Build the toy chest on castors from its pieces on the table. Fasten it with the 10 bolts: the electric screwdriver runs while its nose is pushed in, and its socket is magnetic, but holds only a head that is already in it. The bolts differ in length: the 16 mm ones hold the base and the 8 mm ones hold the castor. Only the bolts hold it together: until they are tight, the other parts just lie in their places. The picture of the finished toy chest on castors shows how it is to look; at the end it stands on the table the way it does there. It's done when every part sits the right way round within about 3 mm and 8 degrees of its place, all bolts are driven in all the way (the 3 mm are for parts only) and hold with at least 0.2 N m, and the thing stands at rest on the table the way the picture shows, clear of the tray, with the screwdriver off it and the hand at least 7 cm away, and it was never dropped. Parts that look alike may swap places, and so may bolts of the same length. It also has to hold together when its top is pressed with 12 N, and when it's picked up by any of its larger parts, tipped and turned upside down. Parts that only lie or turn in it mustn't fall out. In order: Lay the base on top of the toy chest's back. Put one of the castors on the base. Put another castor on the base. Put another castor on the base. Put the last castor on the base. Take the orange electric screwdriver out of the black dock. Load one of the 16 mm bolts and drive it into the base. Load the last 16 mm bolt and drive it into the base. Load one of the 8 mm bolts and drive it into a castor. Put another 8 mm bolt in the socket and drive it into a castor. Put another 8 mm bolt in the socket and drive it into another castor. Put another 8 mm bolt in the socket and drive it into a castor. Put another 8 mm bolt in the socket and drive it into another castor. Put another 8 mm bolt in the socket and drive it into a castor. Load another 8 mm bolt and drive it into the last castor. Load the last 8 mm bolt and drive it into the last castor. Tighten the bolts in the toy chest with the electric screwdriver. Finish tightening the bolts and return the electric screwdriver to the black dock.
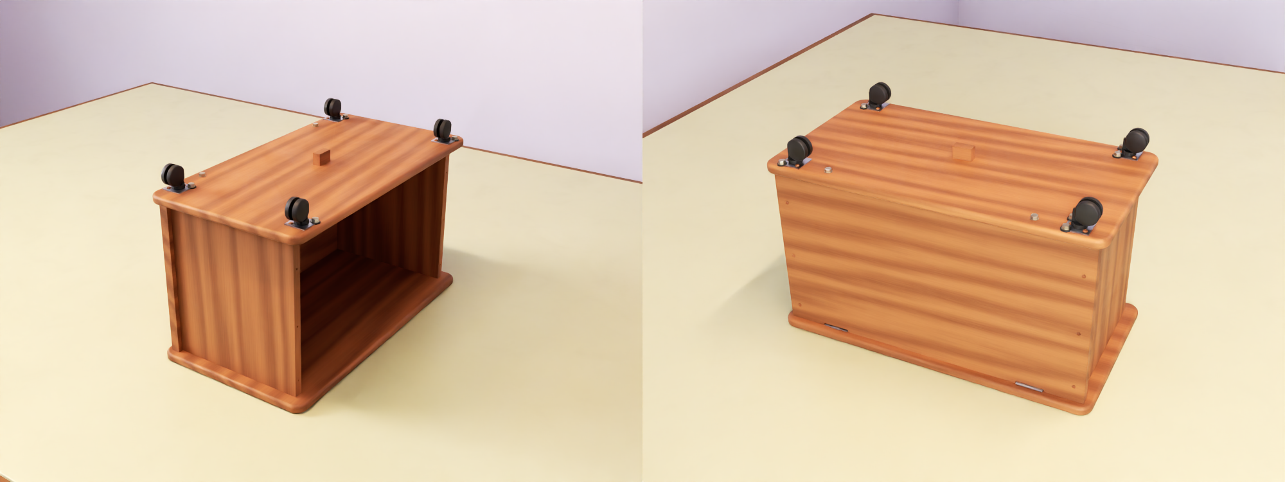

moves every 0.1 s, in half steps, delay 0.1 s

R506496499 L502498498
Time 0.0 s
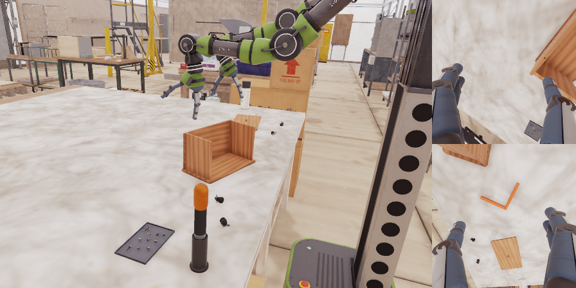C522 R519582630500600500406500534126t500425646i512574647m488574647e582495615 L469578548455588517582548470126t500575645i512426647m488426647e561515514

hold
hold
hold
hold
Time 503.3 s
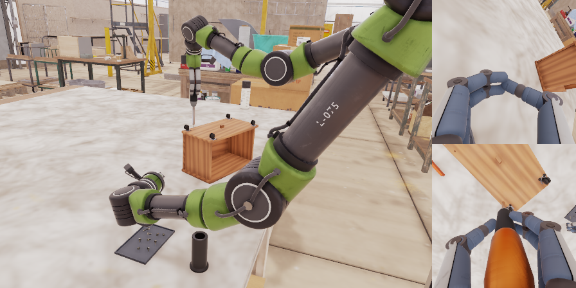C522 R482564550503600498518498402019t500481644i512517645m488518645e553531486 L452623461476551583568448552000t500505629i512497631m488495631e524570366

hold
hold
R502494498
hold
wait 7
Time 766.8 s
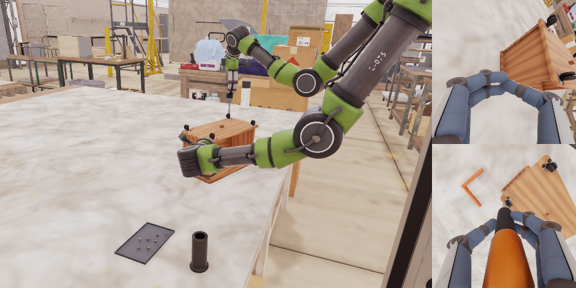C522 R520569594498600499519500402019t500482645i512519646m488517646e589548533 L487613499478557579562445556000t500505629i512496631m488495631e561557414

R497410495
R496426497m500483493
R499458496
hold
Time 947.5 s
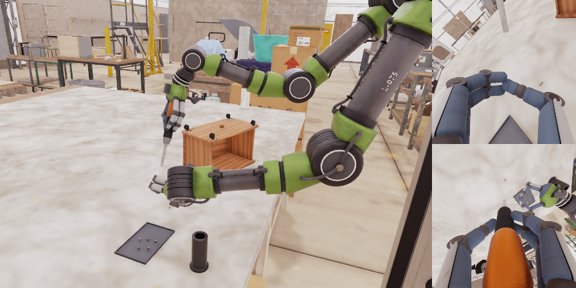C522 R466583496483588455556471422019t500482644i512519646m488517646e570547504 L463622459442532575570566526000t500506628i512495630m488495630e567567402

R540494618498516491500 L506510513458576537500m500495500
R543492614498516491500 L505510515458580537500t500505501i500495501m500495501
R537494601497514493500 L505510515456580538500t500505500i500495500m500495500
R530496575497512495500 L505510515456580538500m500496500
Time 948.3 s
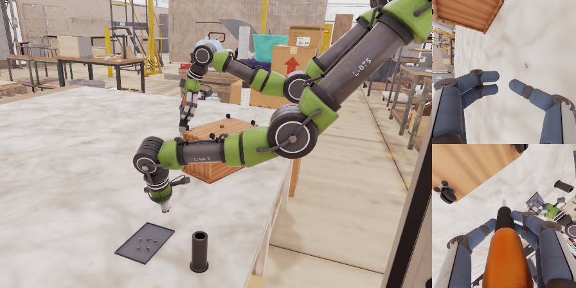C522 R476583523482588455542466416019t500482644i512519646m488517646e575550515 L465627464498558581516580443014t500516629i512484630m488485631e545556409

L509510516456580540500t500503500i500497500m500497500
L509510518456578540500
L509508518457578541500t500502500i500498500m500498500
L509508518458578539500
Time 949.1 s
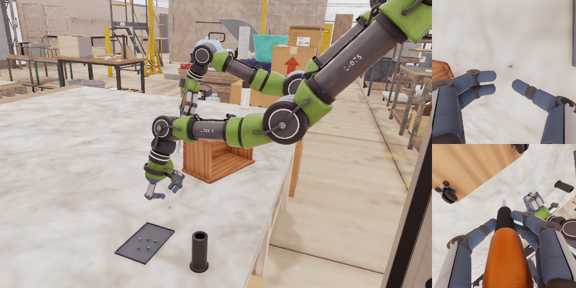C522 R476583523482588455542466416019t500482644i512519646m488517646e575550515 L468632469517594529424532443022t500520629i512481631m488481631e546553423

L513518517460574537500
L509528516468558530500
L506540511478540520500
L503536505489522512500
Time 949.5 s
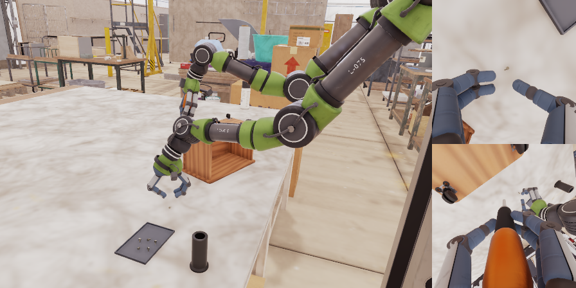C522 R476583523482588455542466416019t500482644i512519646m488517646e575550515 L469636471504600503403504475024t500521630i512480631m488480631e554556427

L504526501
L502512498
hold
hold
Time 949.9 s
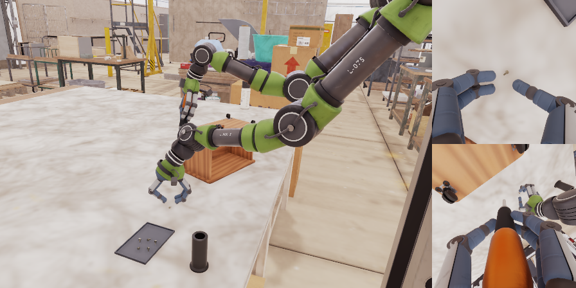C522 R476583523482588455542466416019t500482644i512519646m488517646e575550515 L469641472500600500402500481024t500521630i512480631m488480631e554556428

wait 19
Lt500496500i500504500m500504500
L502504500500498500500t500495500i500505500m500505500
L502508500t500495500i500505500m500505500
L502512500500496500500t500499500i500501500m500501500
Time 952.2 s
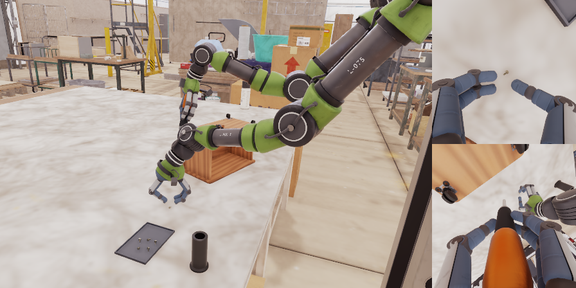C522 R476583523482588455542466416019t500482644i512519646m488517646e575550515 L469641472500600500402500481018t500518630i512483631m488483631e554556428

L502512500t500497498i500502499m500502499
L504512501t500495497i500504498m500504498
L504510501t500494497
L504508499i500503499m500503499
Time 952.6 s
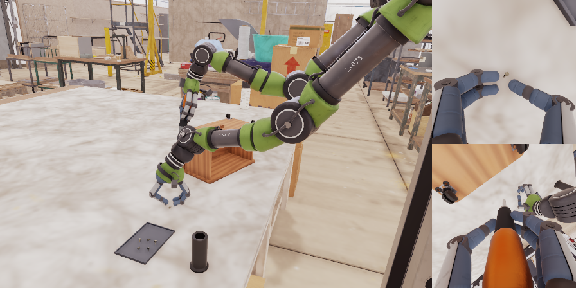C522 R476583523482588455542466416019t500482644i512519646m488517646e575550515 L469643472500600500402500479011t500514628i512486630m488486630e553555429

L502506498t500498500i500502500m500502500
L502506498t500503503i500499502m500499502
L502506498
hold
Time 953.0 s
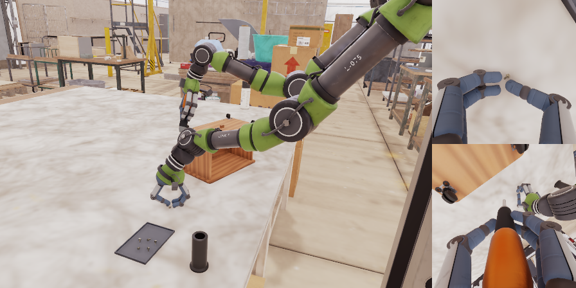C522 R476583523482588455542466416019t500482644i512519646m488517646e575550515 L469645472500600500402500479005t500511627i512488629m488489629e552554430

hold
L502496498
Lt500502501
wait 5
L505498497
hold
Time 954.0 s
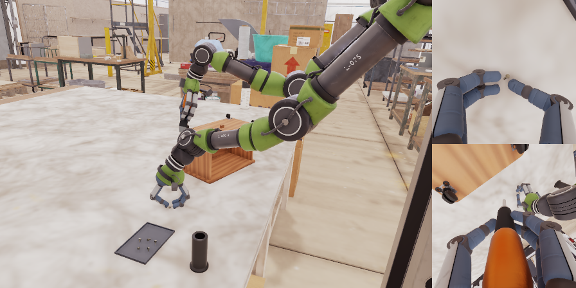C522 R476583523482588455542466416019t500482644i512519646m488517646e575550515 L469645472500600500402500479010t500514629i512487631m488487631e552554430

L503500494t500499500i500501500m500501500
Lt500497499i500503499m500502499
Lt500495497i500504498m500504498
Lt500495497i500504498m500504498
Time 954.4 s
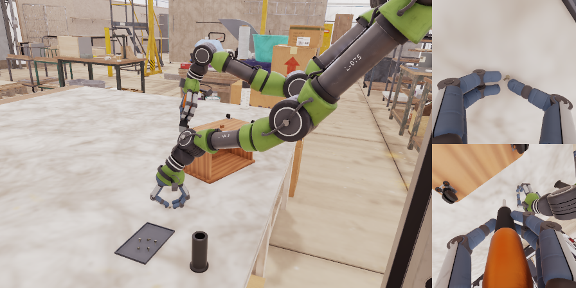C522 R476583523482588455542466416019t500482644i512519646m488517646e575550515 L469646472500600500402500479008t500513629i512488631m488488631e552554430

Lt500497499m500503499
Lt500498499i500502499m500502499
Lt500499500i500501500m500501500
L502498498t500498500i500502500m500502500
L502500498
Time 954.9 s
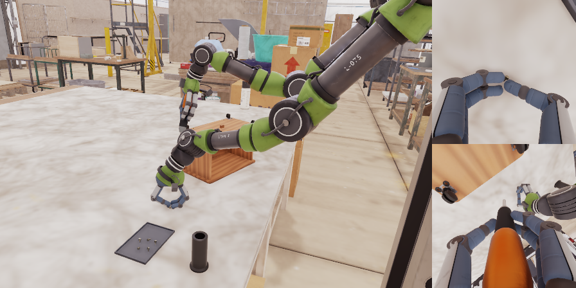C522 R476583523482588455542466416019t500482644i512519646m488517646e575550515 L469646472500600500402500479000t500509627i512492629m488492629e552554430

Lt500498500i500502500m500502500
L502500498i500502500m500502500
L504500499t500498500
Lt500500501
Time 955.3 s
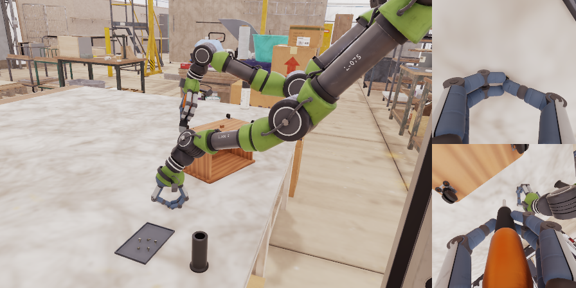C522 R476583523482588455542466416019t500482644i512519646m488517646e575550515 L469646472500600500402500479000t500507627i512494629m488494629e551554430

L504500499
hold
Li500501500
hold
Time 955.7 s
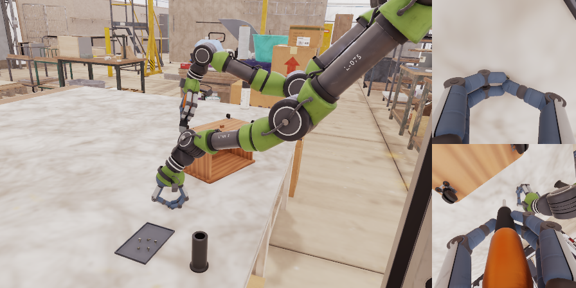C522 R476583523482588455542466416019t500482644i512519646m488517646e575550515 L469646472500600500402500479000t500506627i512494629m488495629e551554430

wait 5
Rt500520492
hold
L502498498
hold
hold
hold
hold
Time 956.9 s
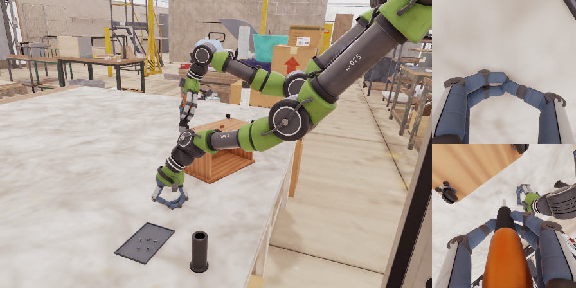C522 R476583523482588455542466416019t500482645i512519646m488517646e575550515 L469646472500600500402500479000t500506627i512494629m488495629e551554430

Lt500499500
Rt500520491
hold
hold
hold
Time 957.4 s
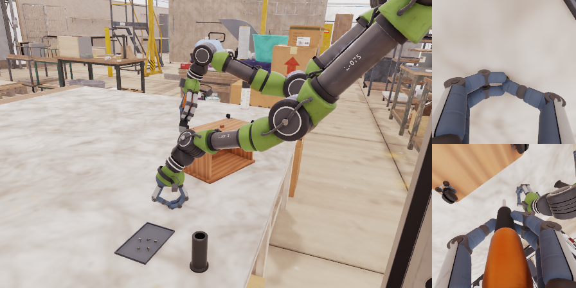C522 R476583523482588455542466416019t500482645i512519646m488517646e575550515 L469646472500600500402500479000t500506627i512495629m488495629e551554430

hold
hold
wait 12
L502492498
L504484499
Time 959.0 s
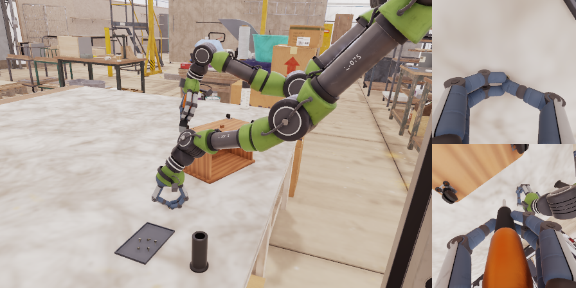C522 R476583523482588455542466416019t500482645i512519646m488517646e575550515 L469646472500600500402500479000t500506627i512495629m488495629e551554430

L504476499m500501500
L504474499i500501500
L502472498
L502472498
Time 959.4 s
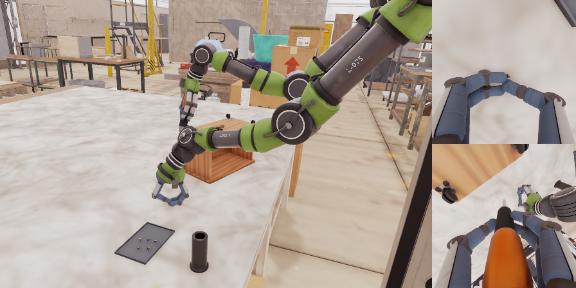C522 R476583523482588455542466416019t500482645i512519646m488517646e575550515 L470643472500600500402500479000t500506627i512495629m488495629e553555429

L502478498i500501500m500501500
hold
hold
Lt500499500
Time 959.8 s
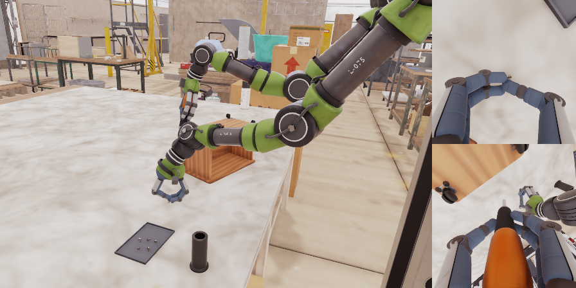C522 R476583523482588455542466416019t500482645i512519646m488517646e575550515 L470640472500600500402500479000t500506627i512495630m488495629e555556428

Lm500501500
Li500501500
hold
Lt500499500m500502500
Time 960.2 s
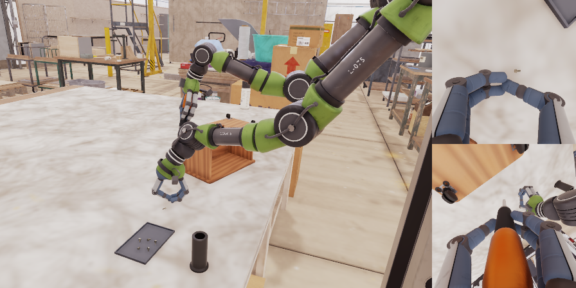C522 R476583523482588455542466416019t500482645i512519646m488517646e575550515 L470640472500600500402500479000t500506628i512496630m488495630e555556428

Li500501499m500502499
hold
Lt500498499i500502499
hold
L502492498t500499500i500501500m500501500
L502484498t500503500i500496500m500497500
L504476499t500507501i500492501m500493501
L504470499t500512501i500485501m500488500
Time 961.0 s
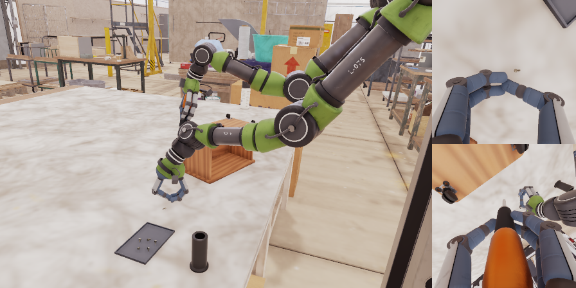C522 R476583523482588455542466416019t500482645i512519646m488517646e575550515 L470639472500600500402500479000t500506628i512496630m488495630e555557428

L504474499t500513501i500487501m500487501
L502482498
hold
hold
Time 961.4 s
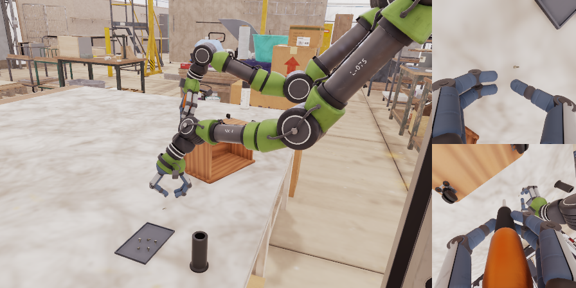C522 R476583523482588455542466416019t500482645i512519646m488517646e575550515 L470635472500600500402500479020t500519629i512481631m488482631e556558427

hold
hold
hold
hold
hold
hold
hold
hold
hold
hold
hold
hold
hold
hold
hold
hold
hold
hold
hold
Rm500485494
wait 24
Lt500503500i500497500m500497500
L502496498
L502492500t500503500i500497500m500497500
L500486500t500508500i500492500m500492500
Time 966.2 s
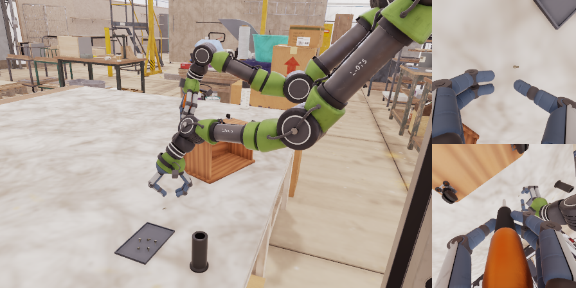C522 R476583523482588455542466416019t500482645i512519646m488517646e575550515 L470635472500600500402500479028t500523629i512478631m488478631e556558427

L500478500t500503500i500497500m500497499
L498474498t500509503i500490502m500490502
L501470496t500506505i500496501m500496501
L501468496t500510507i500490507m500489507
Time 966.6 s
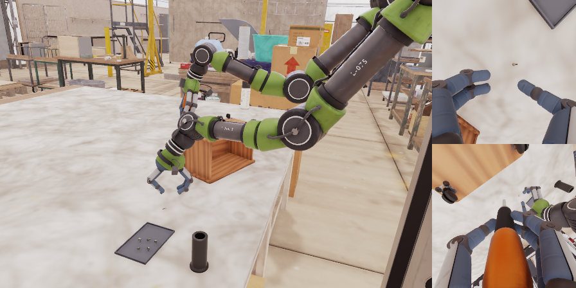C522 R476583523482588455542466416019t500482645i512519646m488517646e575550515 L470631472500600500402500479043t500531631i512470632m488471632e557558427

L503466496t500508508i500493507m500493507
L503466496t500508510i500491512m500491512
L502470498t500506505i500496504m500496504
L504476499t500508505i500491506m500490506
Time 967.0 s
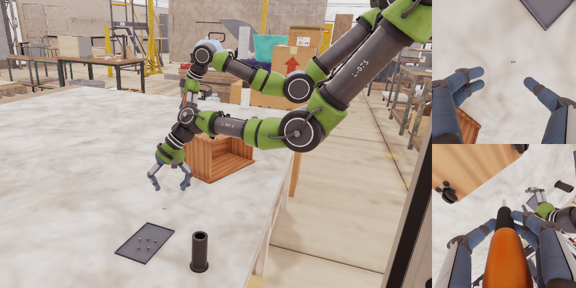C522 R476583523482588455542466416019t500482645i512519646m488517646e575550515 L469626471500600500402500479065t500542642i512459642m488460643e558559426

L504484501t500514503i500484504m500484504
Lt500514502i500484503m500484503
hold
hold
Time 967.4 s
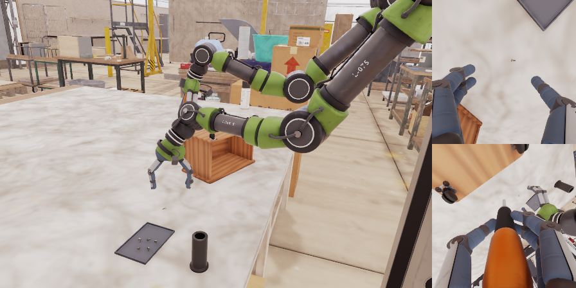C522 R476583523482588455542466416019t500482645i512519646m488517646e575550515 L470624472500600500402500479095t500556645i512444647m488444647e558559426

Lt500502500i500499500m500499500
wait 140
Ri500482492
hold
Rm500485495
R502490498t500521491 L502494492500498500500t500497500i500502500m500502500
R504482499 L502490480500496502500t500493501i500505501m500505501
R504462499 L504482456501492504500t500487501i500510501m500510501
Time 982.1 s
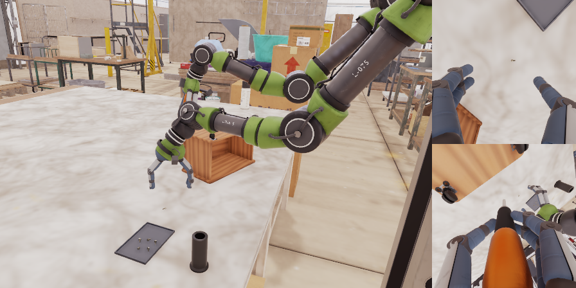C522 R476582523482588455542466416019t500482645i512519646m488517647e575550515 L470623471500600500402500479097t500558645i512443647m488443647e558559426

R504440501m500485494 L508472428502486509500t500479500i500516501m500516501
R500414500 L510462404504480513500t500481499i500515500m500515500
R500396498 L509454390503478515500t500481497i500517498m500517498
R501390496i500482493 L508450383503476517500t500491498i500511498m500511498
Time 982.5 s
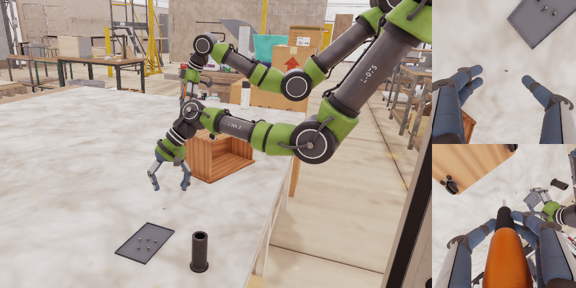C522 R476572524482588455542466416019t500482645i512519646m488517647e573548516 L470619459495600502405495471060t500536645i512459647m488459647e563563420

R502394498 L507448381503474517500t500510499i500495498m500495498
R502414500 L509448380503474517500t500509494i500496493m500496493
R502436500 L512448378503474517500t500508499i500493500m500493500
R502460500 L516450375503474517500t500496499i500502500m500502500
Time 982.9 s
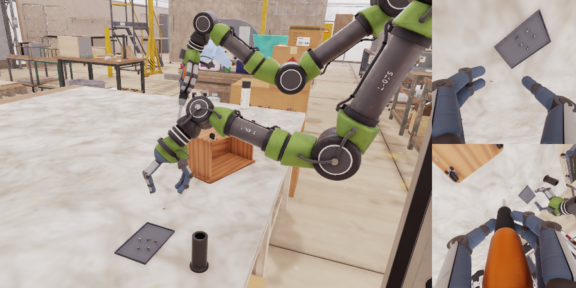C522 R476556523482588455542466416019t500482645i512519646m488516647e568543517 L471610439485599503411487457059t500539641i512462642m488462643e572568410

L515450372501474516500t500487496i500510498m500510498
L514450374501474516500t500486495
R504494501 L513450378501476516500t500486494i500512496m500512496
L517450381503476517500t500495497i500505497m500505497
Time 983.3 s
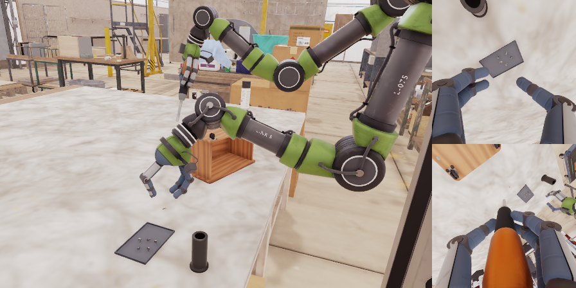C522 R476553523482588455542466416019t500482645i512519646m488516647e566541517 L472602417475597501420480443039t500527638i512470641m488470641e581571403

L520448378503474517500t500495497i500505497m500505497
L520448376503474517500t500491489i500511487m500511487
L518448375503474517500t500488486i500512487m500512487
L516450377503474517500t500490490i500511491m500511491
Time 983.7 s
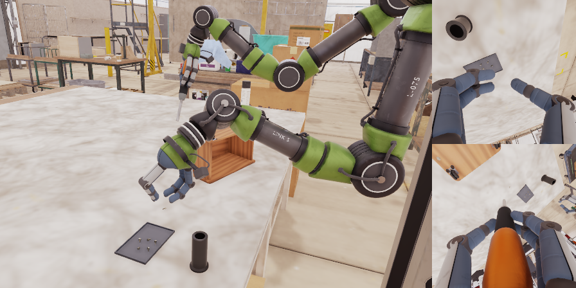C522 R476552523482588455542466416019t500482645i512519646m488516647e566541517 L474593396465594499432474432017t500516629i512481632m488481632e587572400

L516450377503474517500t500507503i500496502m500496502
L515450381501474516500i500494504m500494504
L511452390501476516500
L508460408502480513500
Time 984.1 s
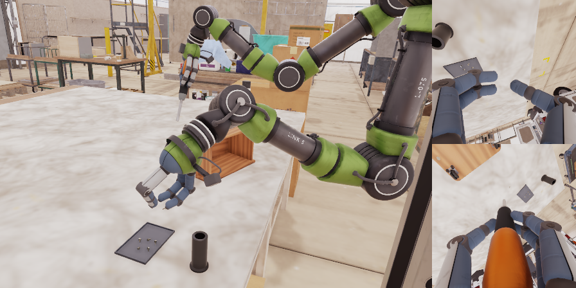C522 R476552523482588455542466416019t500482645i512519646m488516647e566541517 L476585375457590496445470422020t500519629i512482630m488482630e590572398

L503470431500486510500
L503480456499490506500
hold
hold
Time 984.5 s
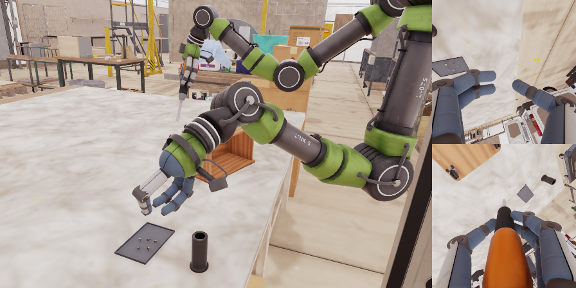C522 R476552523482588455542466416019t500482645i512519646m488516647e566541517 L476580364452588492454468417023t500521629i512480631m488480631e589572397

hold
L502496500500500500500
hold
hold
hold
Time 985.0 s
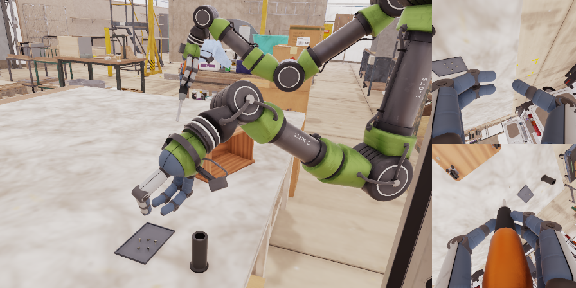C522 R476552523482588455542466416019t500482645i512519646m488516647e566541517 L476579363452587492454467417023t500521629i512480631m488480631e589572396

B500499497
B502494486
B504485470
B506477453
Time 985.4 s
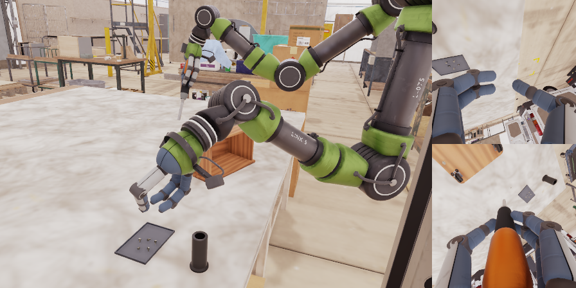C522 R478552528481588456540466415019t500482645i512519646m488517647e567541519 L474580368452588494452468418023t500521629i512480631m488480631e588572398

B507472441
B507469434
B507468435
B507471441
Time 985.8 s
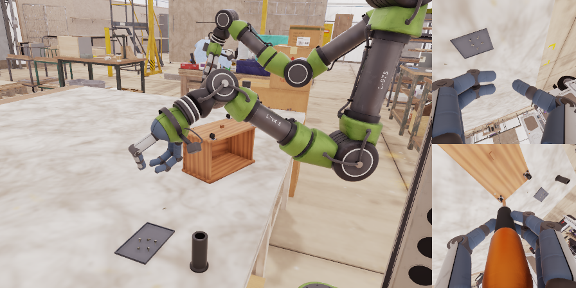C522 R497553568474588460524465409019t500482645i512519646m488516647e582541540 L465579411452588501439467428023t500521629i512480631m488480631e583572417

B506477452
B503485467
B501494484
B503496488
